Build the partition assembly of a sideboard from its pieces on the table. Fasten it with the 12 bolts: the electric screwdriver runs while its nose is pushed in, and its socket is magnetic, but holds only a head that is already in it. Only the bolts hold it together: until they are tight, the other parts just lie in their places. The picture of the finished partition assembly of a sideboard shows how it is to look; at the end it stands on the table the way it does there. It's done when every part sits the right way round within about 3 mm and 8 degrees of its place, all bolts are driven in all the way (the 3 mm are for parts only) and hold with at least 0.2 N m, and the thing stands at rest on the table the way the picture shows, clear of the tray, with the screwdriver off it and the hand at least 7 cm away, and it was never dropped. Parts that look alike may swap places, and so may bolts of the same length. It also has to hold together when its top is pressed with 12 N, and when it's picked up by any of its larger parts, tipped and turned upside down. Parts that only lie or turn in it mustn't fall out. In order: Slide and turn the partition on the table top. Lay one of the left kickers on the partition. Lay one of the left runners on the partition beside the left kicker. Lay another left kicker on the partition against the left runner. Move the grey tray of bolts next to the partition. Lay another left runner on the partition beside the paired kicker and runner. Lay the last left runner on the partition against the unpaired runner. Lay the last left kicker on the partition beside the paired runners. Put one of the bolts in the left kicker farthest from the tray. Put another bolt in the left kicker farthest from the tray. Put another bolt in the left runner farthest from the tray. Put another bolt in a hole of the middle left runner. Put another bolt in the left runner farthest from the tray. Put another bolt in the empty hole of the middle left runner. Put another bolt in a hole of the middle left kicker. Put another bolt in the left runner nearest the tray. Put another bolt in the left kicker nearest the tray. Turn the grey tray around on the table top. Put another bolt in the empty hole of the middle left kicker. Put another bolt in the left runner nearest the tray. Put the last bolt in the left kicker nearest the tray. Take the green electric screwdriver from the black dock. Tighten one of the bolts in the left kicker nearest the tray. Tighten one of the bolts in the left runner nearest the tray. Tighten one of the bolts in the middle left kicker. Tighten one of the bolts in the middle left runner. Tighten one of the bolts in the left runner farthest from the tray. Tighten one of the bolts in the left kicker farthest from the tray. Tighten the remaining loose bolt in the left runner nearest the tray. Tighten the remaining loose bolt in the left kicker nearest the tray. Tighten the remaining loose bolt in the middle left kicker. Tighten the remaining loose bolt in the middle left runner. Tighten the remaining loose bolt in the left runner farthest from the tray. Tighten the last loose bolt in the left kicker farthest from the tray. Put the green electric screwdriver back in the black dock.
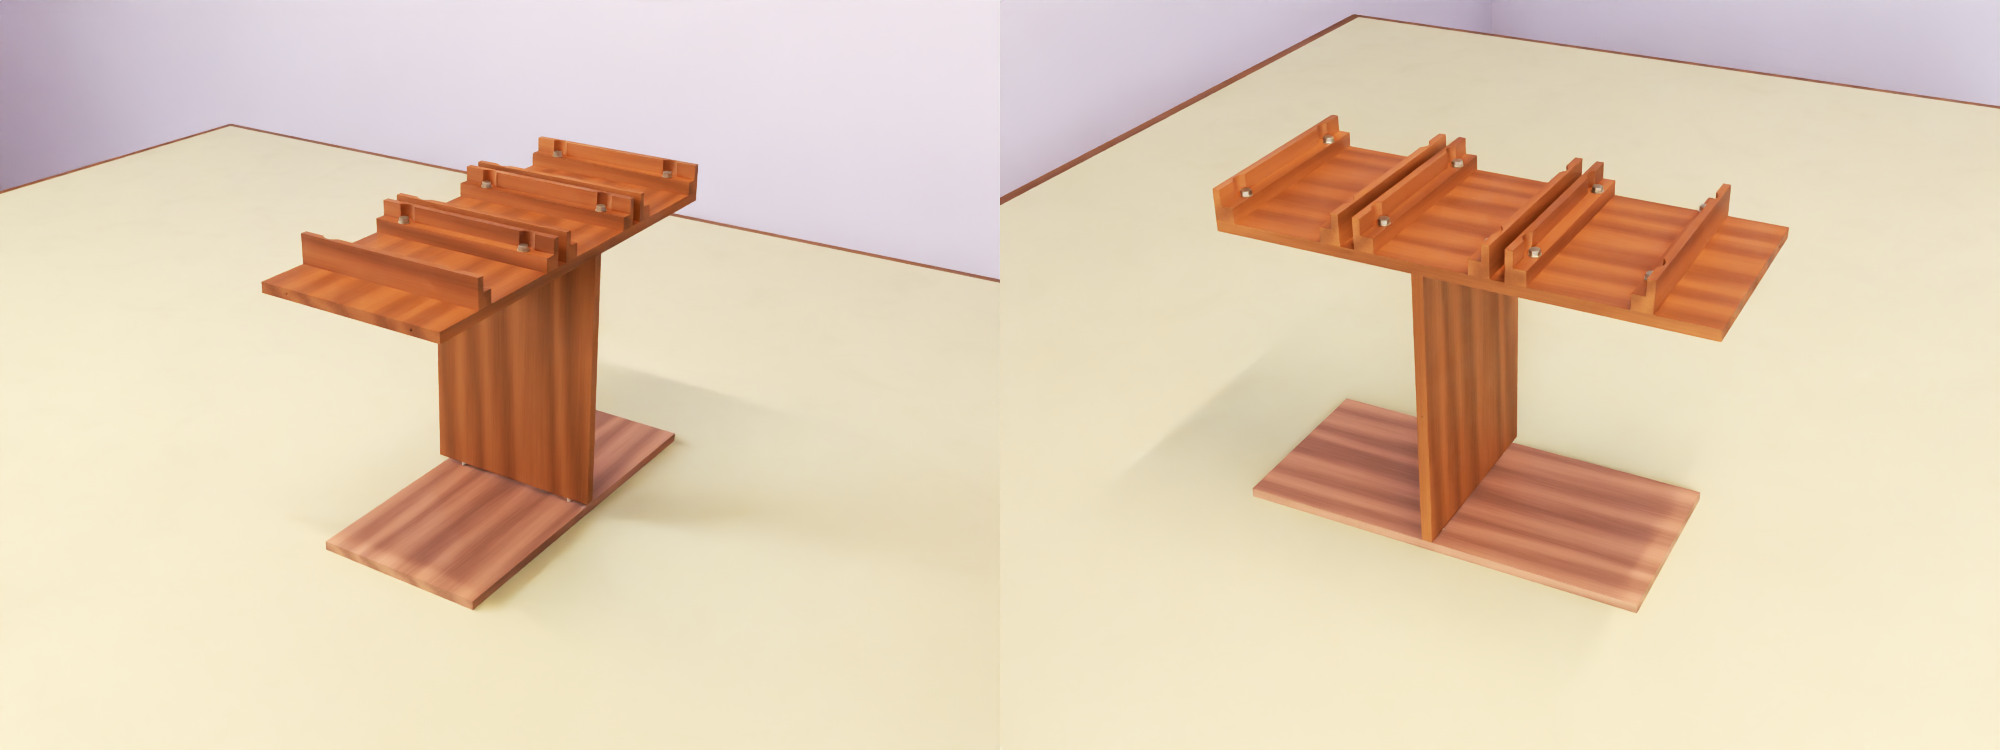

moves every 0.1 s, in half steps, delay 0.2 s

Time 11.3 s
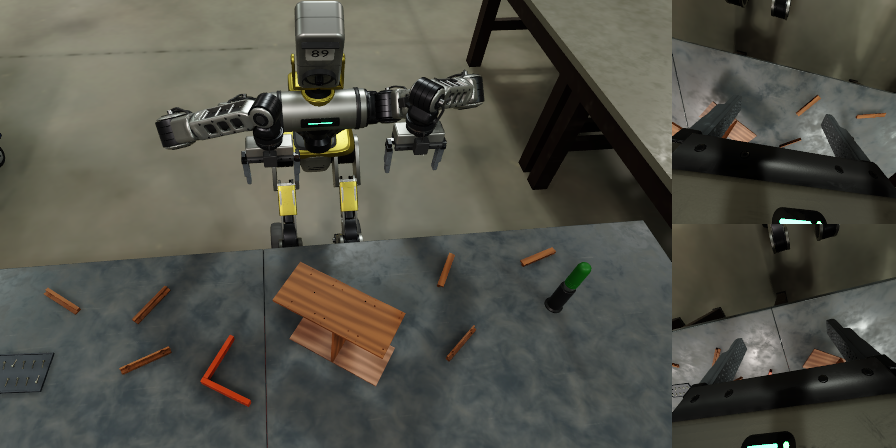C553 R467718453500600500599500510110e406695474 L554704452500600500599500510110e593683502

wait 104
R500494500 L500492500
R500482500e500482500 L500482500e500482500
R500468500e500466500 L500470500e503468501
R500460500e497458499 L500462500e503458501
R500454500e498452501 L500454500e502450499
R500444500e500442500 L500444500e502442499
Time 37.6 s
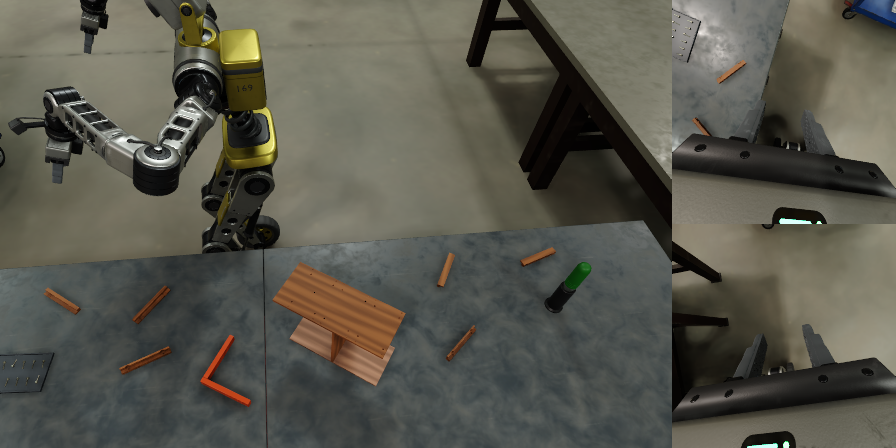C553 R307710589459591492479500598050e368668657 L338710448459591492480500598050e416667410

R490500469500492500500 L526500481500492500500 B501500551
R491500471500494500500 L525500482500492500500 B500500558
R494500472500494500500 L525500482500494500500 B500500564
R496500473498494501500 L525500486500494500500 B500500569
R498500477498494501500 L520500491500494500500 B500500573
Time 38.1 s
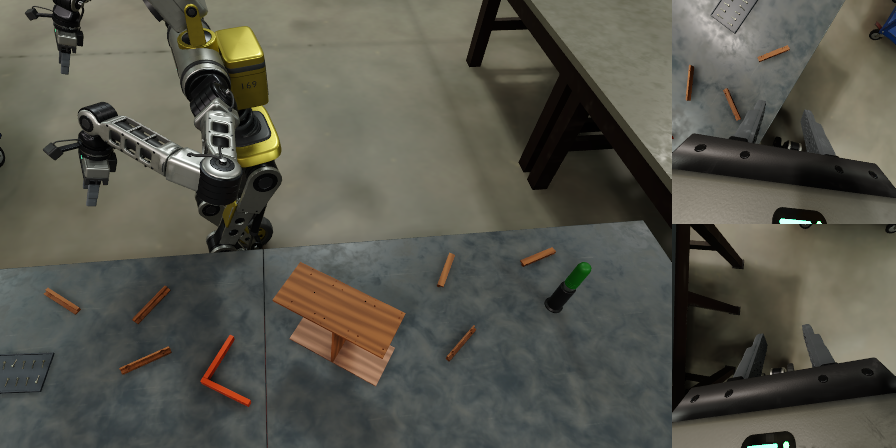C553 R298710558463591482455500589050e343664640 L364710429462591481455500589050e446674411

R500500480501496502500 L517500494 B500500577
R501498484501496502500 L515500495499496498500 B500500579
R503498488500496500500 L514500496 B500500580
R501500493 L508500498500498500500 B500500581
L504500500 B500500580
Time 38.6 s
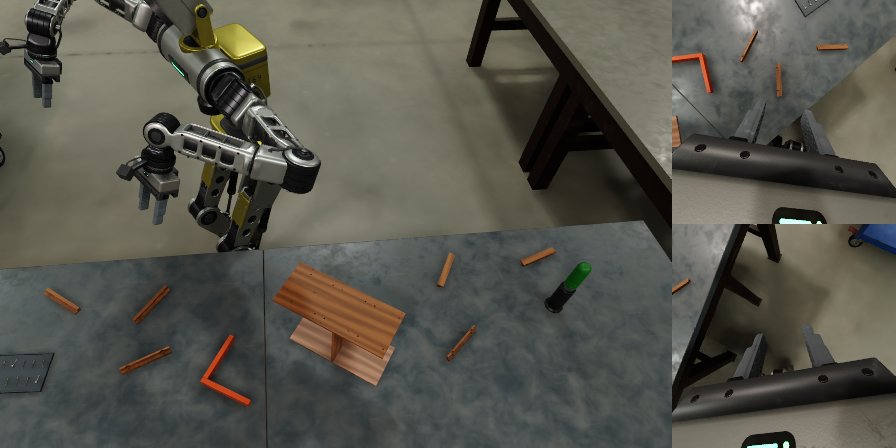C553 R299710516470591470428499569050e316662608 L404710415471591470428500570050e485679424

B500500578
R499500503 L496500502 B500500575
R497500508500502500500 L491500500500502500500 B500500572
R494500511 L487502500 B500500567
R492500515498504501500 L484500499500504500500 B500500561
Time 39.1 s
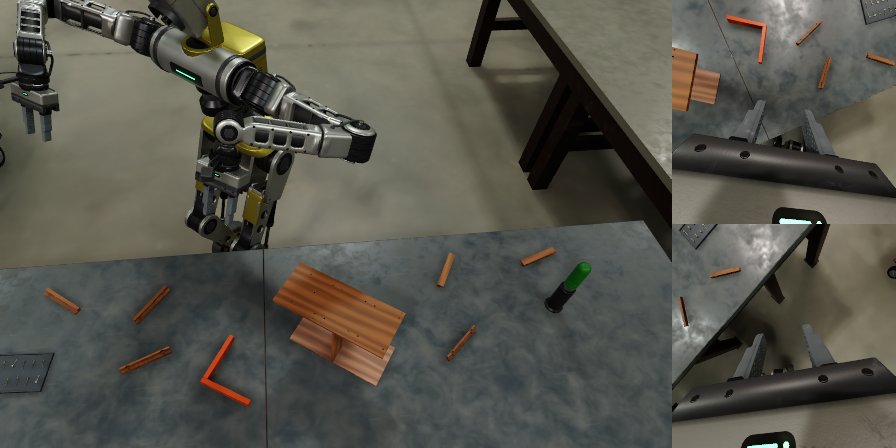C553 R312710480481591463411500545050e300662572 L442710415481591463411500545050e518680449

R489500518498506501500 L480500496500504500500 B500500555
R487500519500506500500 L477500493500506500500 B500500548
R483500521500506500500 L474500492500506500500 B500500540
R482500524500506500500 L472500491500506500500 B500500531
R481500525500506500500 L469500490500508500500 B500500522
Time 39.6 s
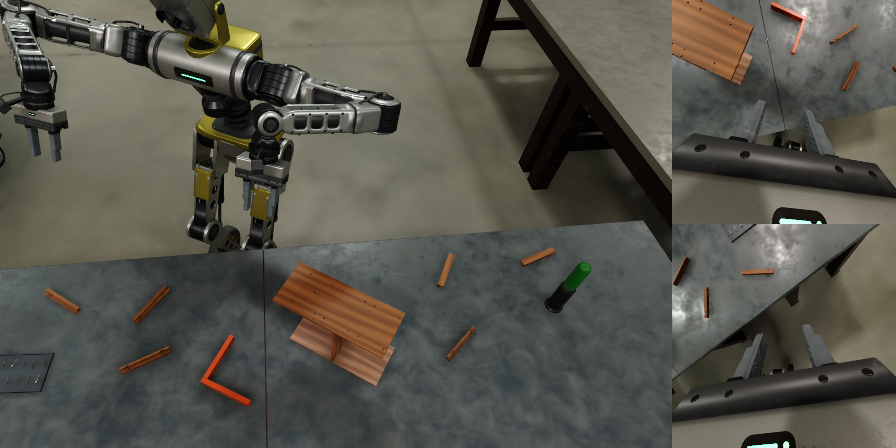C553 R324710462487591459404500529050e295664548 L463710420487591460404499529050e534676469

R479500525500508500500 L469500490499508498500e482466480 B500500514
R479500525500508500500 L469498490500508500500 B500500507
R482500524500506500500 L474498492500506500500 B502500508
R493500510 L489500496 B506500517
R509500487502496499500 L512502503500496500500 B510500530
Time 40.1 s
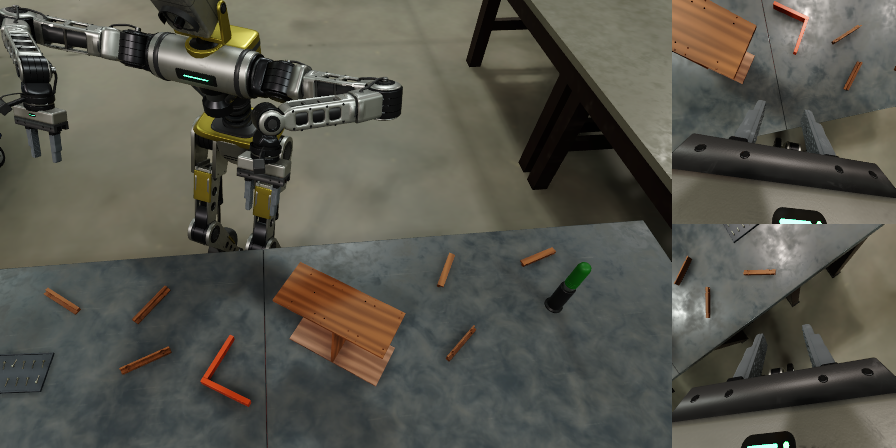C553 R324710462487590459404500530050e294667546 L462710420487591460405500530050e535668473

R521502470502492499500 L533502509501492502500 B513500542
R529500467500490500500e508474465 L540500514500490500500 B516501552
R531500472500490500500 L537500518500492500500 B519501561
R528500476500492500500 L533500518500492500500 B521501568
R524500480500494500500 L525502517500492500500 B522501572
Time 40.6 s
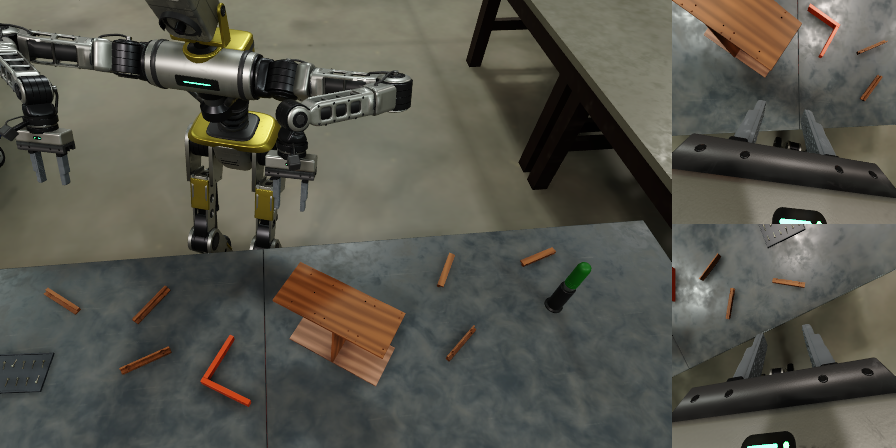C553 R339710438496591458400500510050e293665520 L483709424496591458401500510050e542672484

R518500487500494500500 L518500516500494500500 B523502575
R514500493 L514500511 B524502576
R509500496 L507500506502498499500 B524502575
L500500500 B522501571
R494500501 L496500495500500500500 B520501566
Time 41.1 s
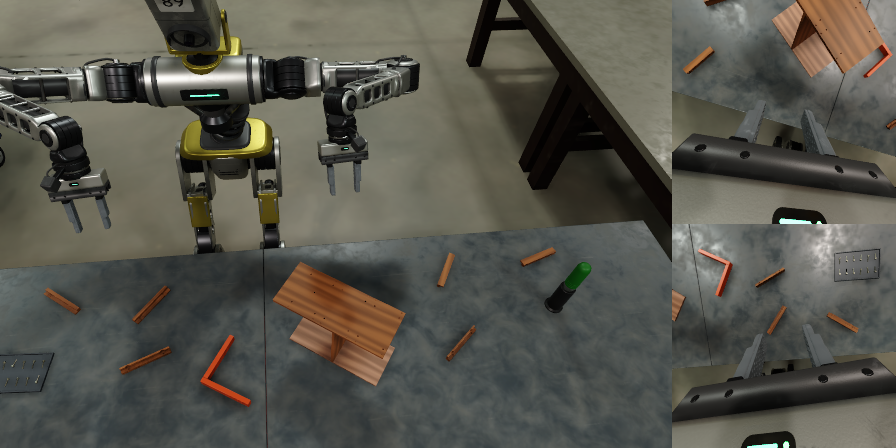C553 R375710403510591459403500477050e305662468 L516710437509591459403499477050e552679513

R485498505498502501500 L491500491500504500500 B518501559
R479498507498506501500 L490500483500506500500 B516501551
R473500508500508500500 L486500475500506500500 B513501541
R466500507500508500500 L482500471500508500500 B509500530
R460500508499508498500 L478500466500510500500 B505500517
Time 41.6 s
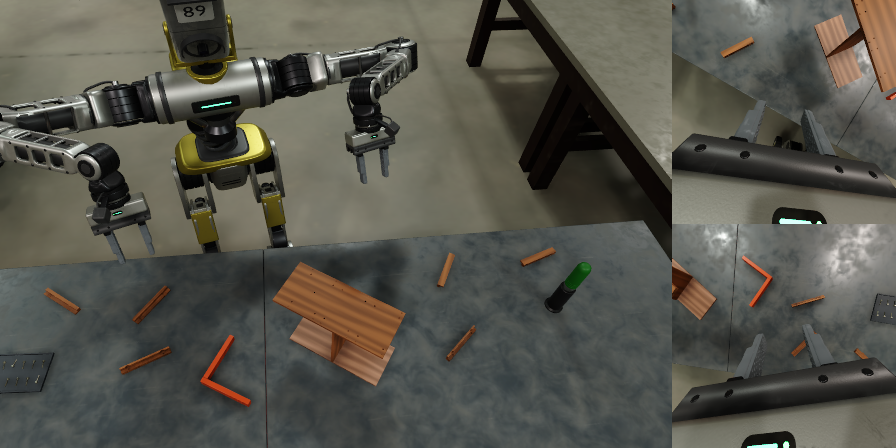C553 R402710386517591461409499458050e322663432 L533710448517591462409499458050e552676532

R454500510499510498500 L476498463499510498500
R458500509500510500500 L479498464499508498500
R469500505500508500500 L483500473500508500500
R484500503 L491500485
R495500503
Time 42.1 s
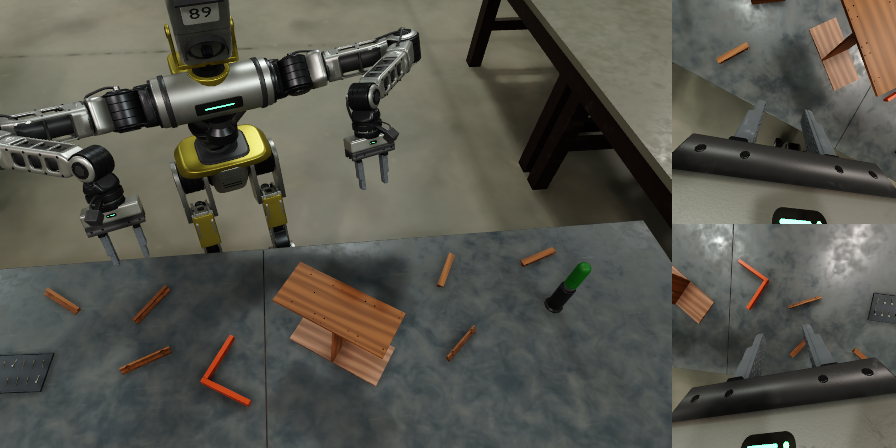C553 R397710386516590460408500462050e320668430 L530710442516591461408500462050e552668529

R498500501
L500500500
hold
R498500501 L499500498
hold
R500500500 L500500500
R502500499 L501500502
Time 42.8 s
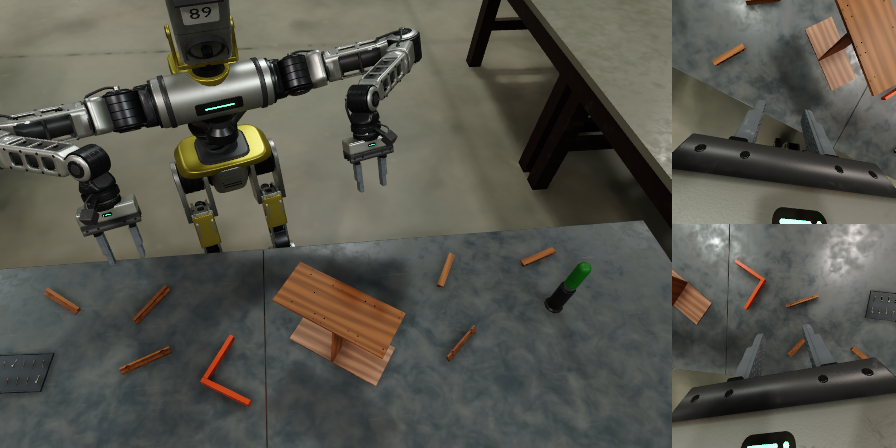C553 R395710386516590460407500463050e319669432 L530710440515591461407500463050e552666526

hold
hold
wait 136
R504502500497496499480
R513506500495488498500
R529512502488476499500
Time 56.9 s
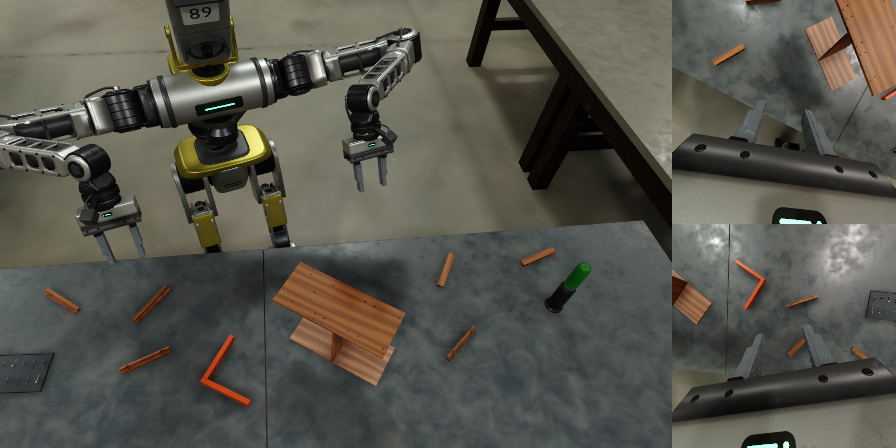C553 R395710386516590460407500463050e319669432 L530710440515591461407500463050e552666527

R555520505477460498500
R576528507468446497500
R589532507460436499500
R596534508451432499500
R600532511445434499500e530506466
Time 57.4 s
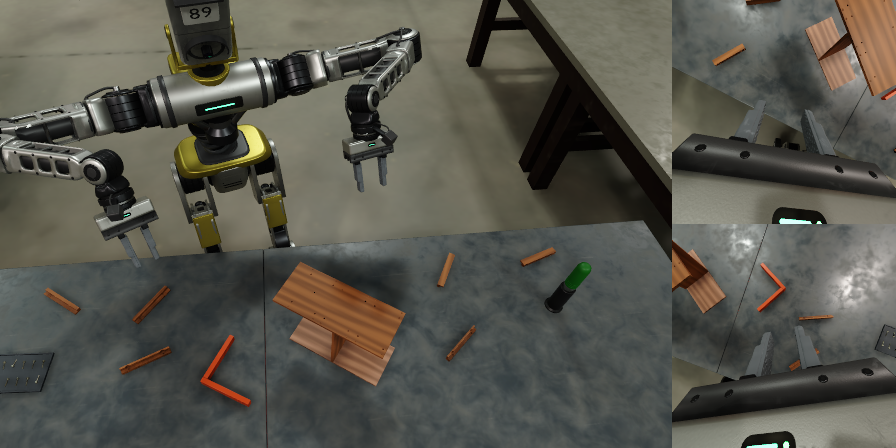C553 R407714387530583453422493438030e320671430 L530710440515591461407500463050e552666527

R592528512445440501500
R574524512454452501500
R555522510461464501500
R551520509462470500500e524540476
R544516510471476500500e515568484
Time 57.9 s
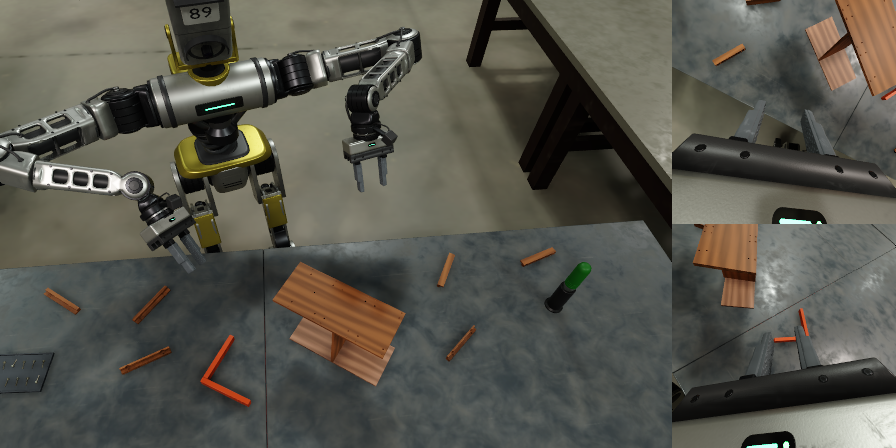C553 R431722389559559445466456417030e328674421 L530710440515591461407500463050e552666527

R528508507482486500500e500586500 Le500496500
R512504503487492500500e493590512
R512504503487492500500e496594520
R512510501489494501500e501598526
R514504502488494499500e507594530
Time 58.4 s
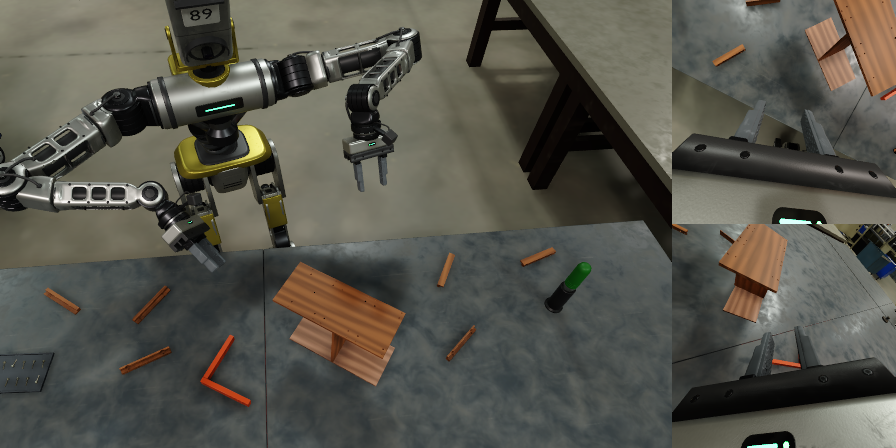C553 R441725391569546444481437425030e331691419 L530709440515591461407500463050e552666527

R515506504487494500500e512594534
R512506501487494501500e516592539
R512506501489494501500e519584542
R512506501488494499500e522578543
R513504500488494499500e524568542
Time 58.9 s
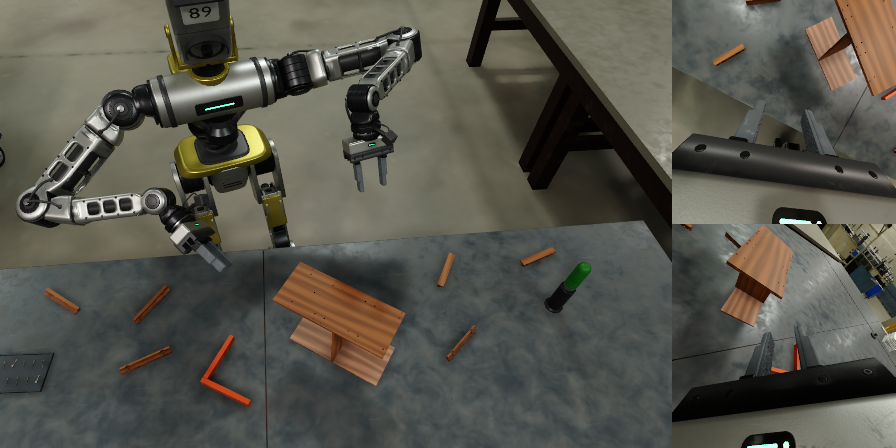C553 R444727392572540444486428431030e333717427 L530710440515591461407500463050e552666527

R514504502489494501500e527558538
R515506504487494501500e531556543
R527510505476490500500e555586576
R539514504465486501500e577598599
R544518504459486502500e570572589
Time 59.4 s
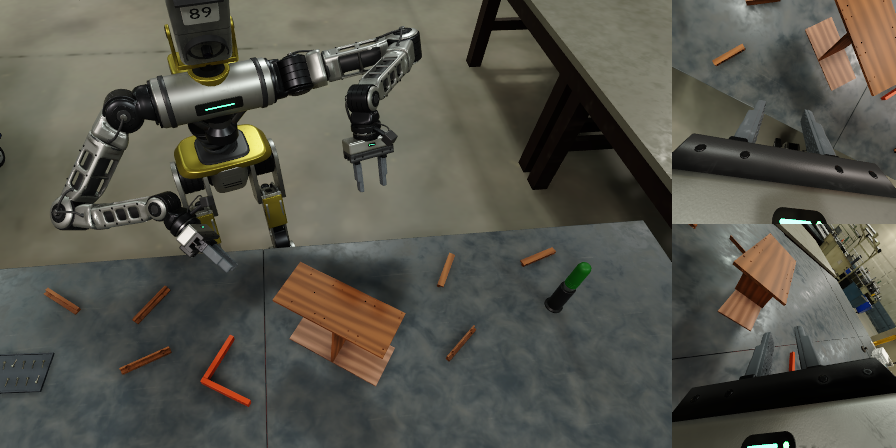C553 R448729393575535444491422439030e340735438 L530710440515591461407500463050e552666527

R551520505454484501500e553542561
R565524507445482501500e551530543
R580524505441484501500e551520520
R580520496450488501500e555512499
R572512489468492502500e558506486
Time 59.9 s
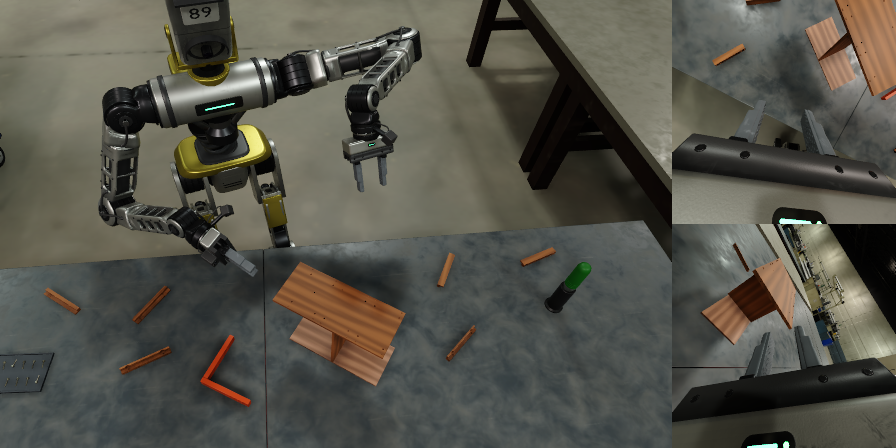C553 R462734394583513446498404474030e357752458 L530710440515591461407500463050e552666527

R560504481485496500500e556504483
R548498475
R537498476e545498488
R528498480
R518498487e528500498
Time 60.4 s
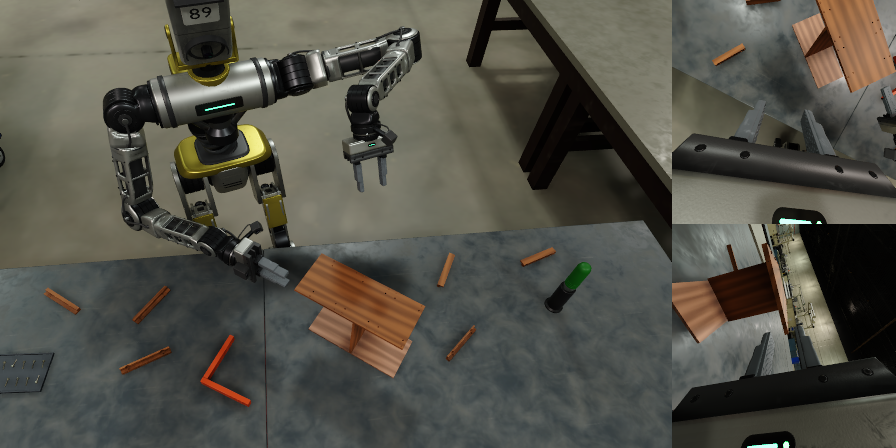C553 R480737390587500450500400500030e372754455 L530710440515591461407500463050e552666527

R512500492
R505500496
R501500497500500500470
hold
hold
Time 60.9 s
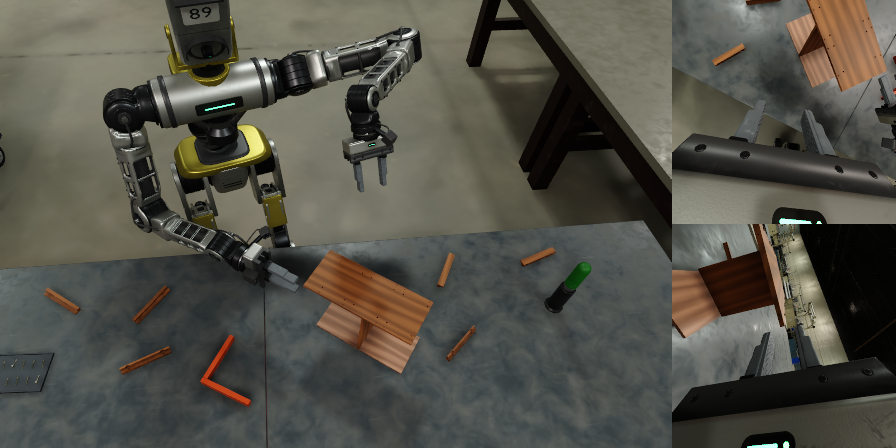C553 R485737386587500450500400500030e379754454 L530710440515591461407500463050e552666527

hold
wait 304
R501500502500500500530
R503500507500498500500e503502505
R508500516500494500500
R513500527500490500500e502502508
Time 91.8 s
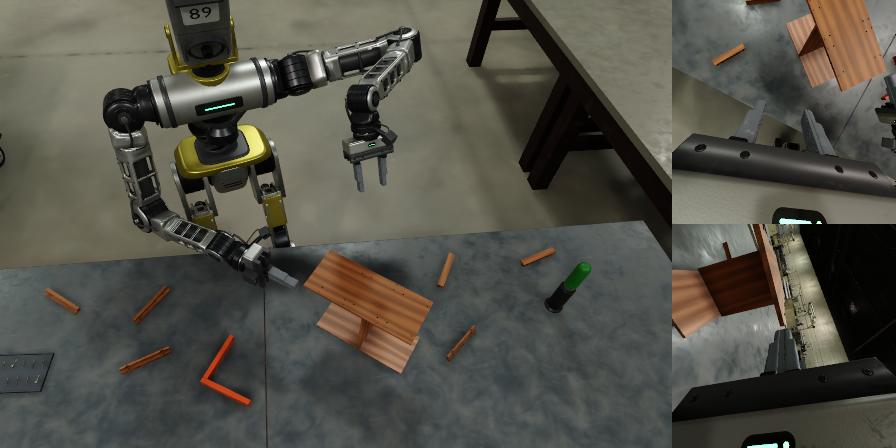C553 R485737386587500450500400500007e379754454 L530710440515591461407500463050e552666527

R519500535500488500500
R523500540500488500500e504500505
R525502535498488501500
R527502525500490500500
R529502511500494500500
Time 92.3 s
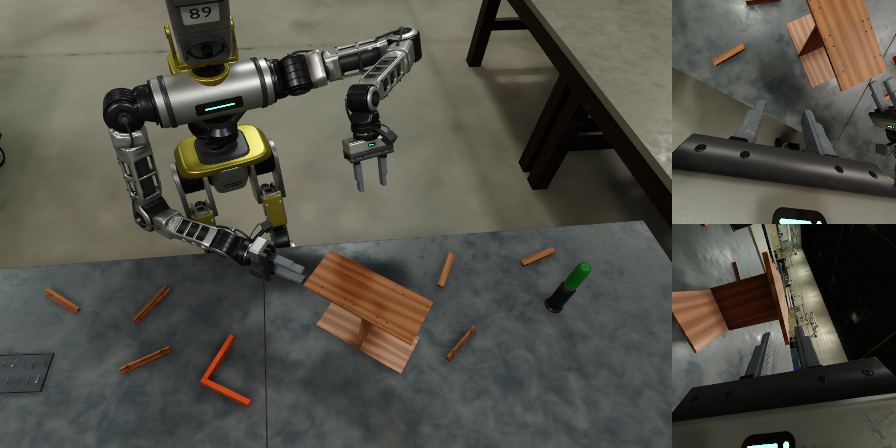C553 R489737394591500458500400500030e380754455 L530710440515591461407500463050e552666527

R533500500500496500500
R533500491
R532498489
R527498492
R519500493
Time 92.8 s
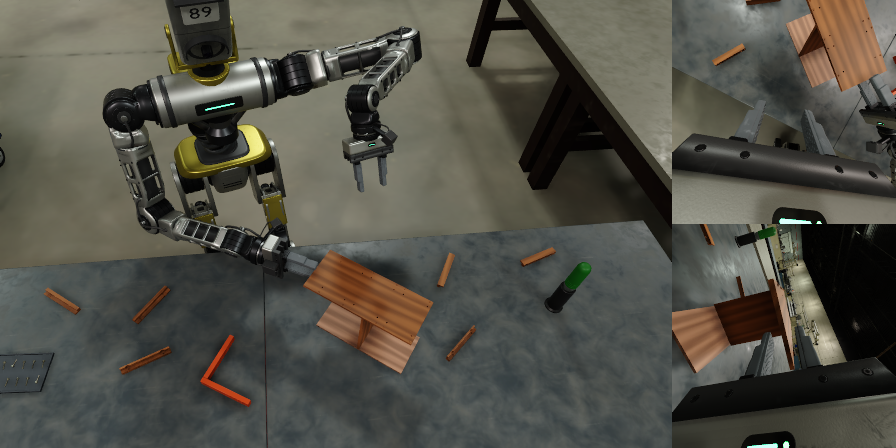C553 R497737396593500463500400500030e384752451 L530710440515591461407500463050e552666527

R511500495
hold
R500500500500500500470
hold
hold
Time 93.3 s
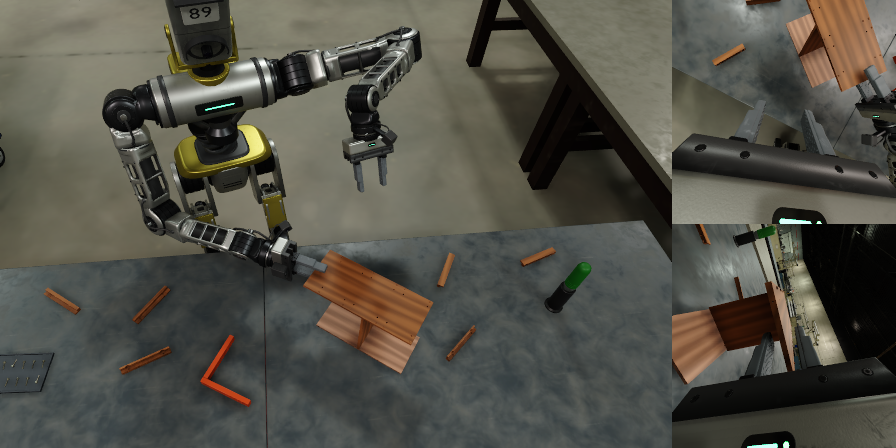C553 R502737395593500463500400500030e388751449 L530710440515591461407500463050e552666527

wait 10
R500500500
R502498499
R500496500500498500500
R497494499500496500500
R491490500500490500500
R484490499500482500500
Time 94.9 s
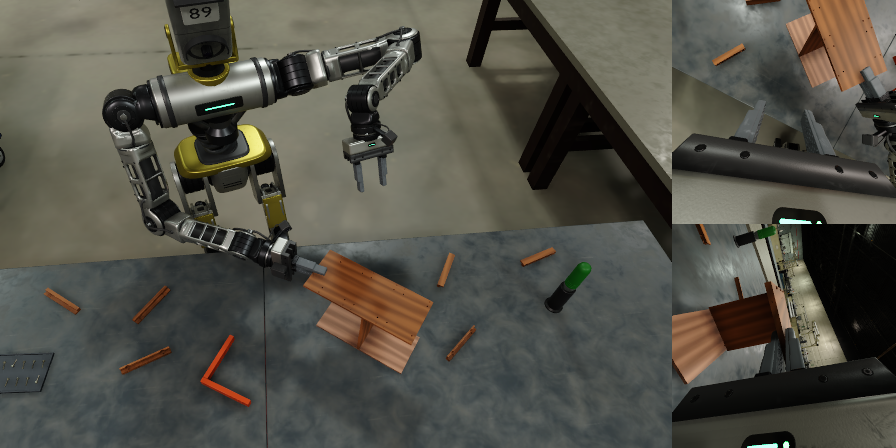C553 R501737395593500464500400500006e388751449 L530710440515591461407500463050e552666527

R484490499499480498500
R487492500498482496500
R489490505497482495500
R487496500497486499500
R485500492498488501500
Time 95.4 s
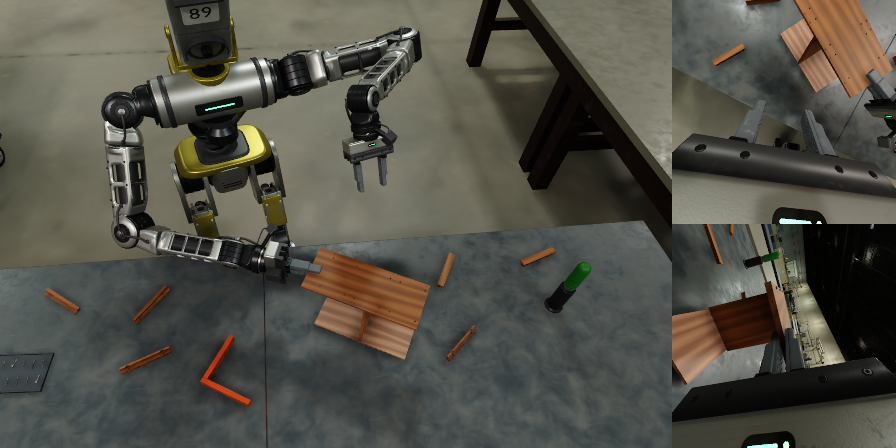C553 R498735396598500480500400500006e377741430 L530710440515591461407500463050e552666527

R482502491499488498500e495380423
R480498485499488498500
R483498492499484498500
R484496494498478496500
R482498495499472498500
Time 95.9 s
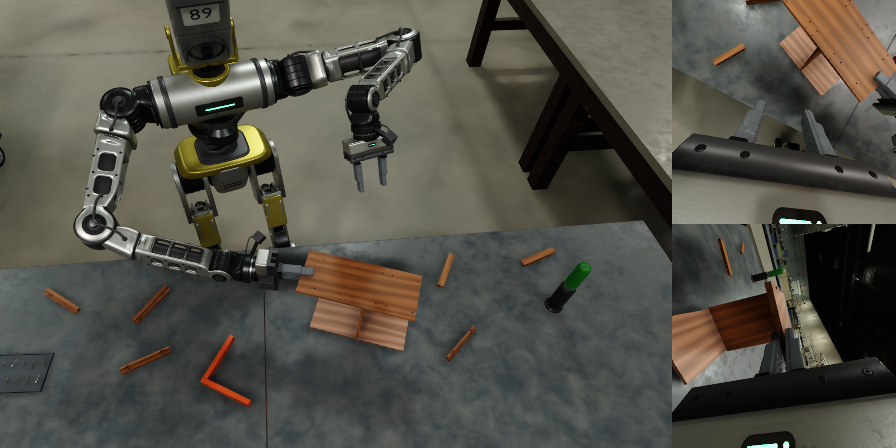C553 R494735394600501493501400499006e372711408 L530710440515591461407500463050e552666527

R480496494499472498500
R480496494499472498500
R482496495501472497500
R487496495501472497500
R489496494498472496500
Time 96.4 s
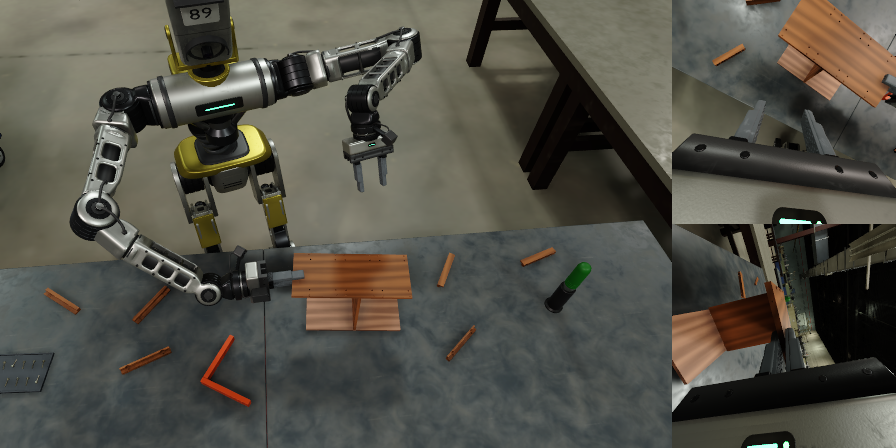C553 R488735392598501520501400500006e378695403 L530710440515591461407500463050e552666527

R489496496500472496500
R489496496501474497500
R492498497501478497500
R496500497500486496500
R498504501500492496500
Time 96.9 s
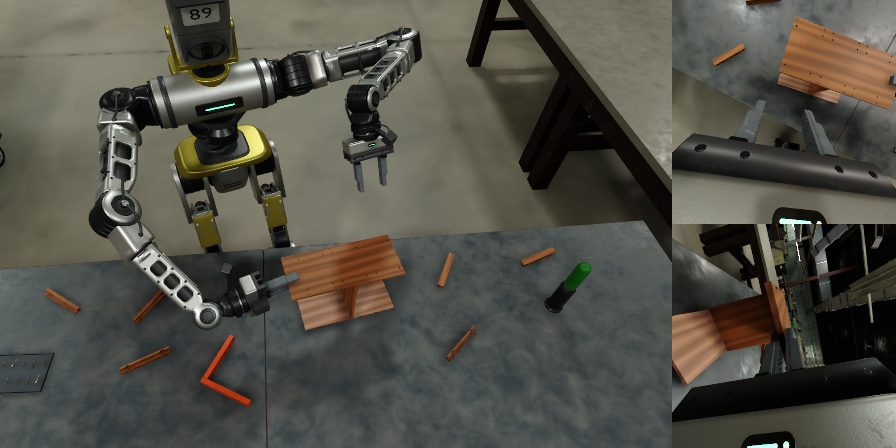C553 R484735391589502546502400500006e389694404 L530710440515591461407500463050e552666527

R498506501501496497500
R500504500
R501504502
R500504504
hold
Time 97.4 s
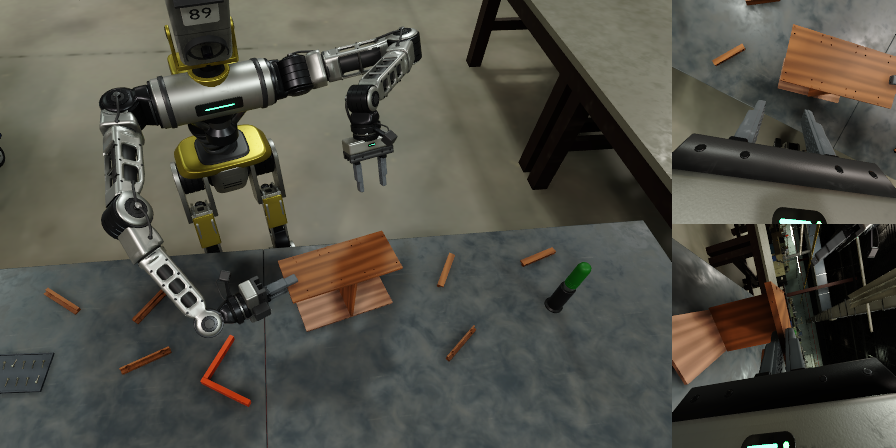C553 R484736390586500551500400500006e394697405 L530710440515591461407500463050e552666527

hold
hold
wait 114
R501502502500498500524
hold
hold
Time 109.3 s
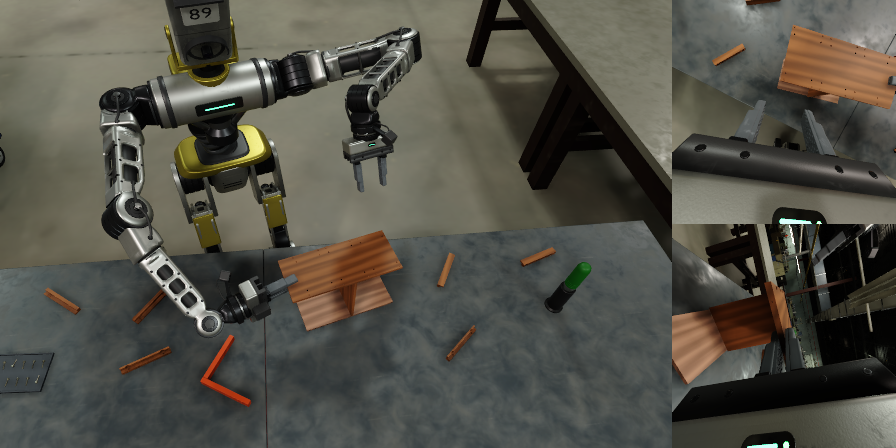C553 R484737391586500551500400500006e393698406 L530710440515591461407500463050e552666527

R499498498500500500500
R496498497
R487498491
R474500481
R458500471500502500500
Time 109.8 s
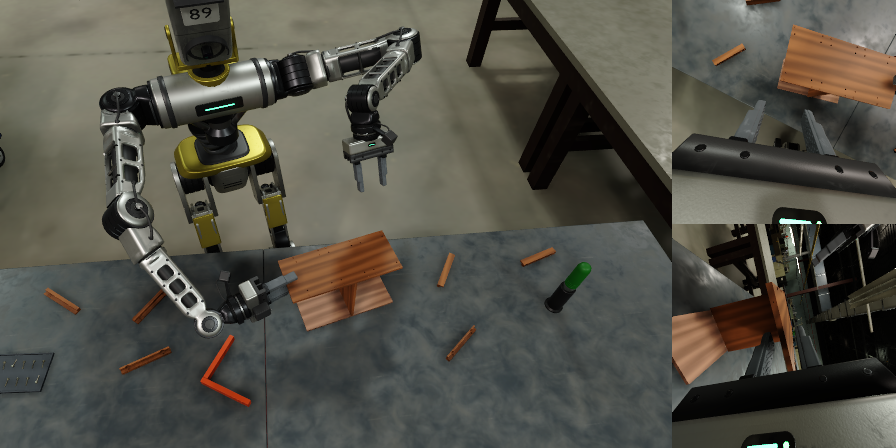C553 R483737391586500552500400500030e394698406 L530710440515591461407500463050e552666527

R448498460504506503500
R450494444510512507500
R462494432517520508500
R481498425523530511500
R493498419529538515520
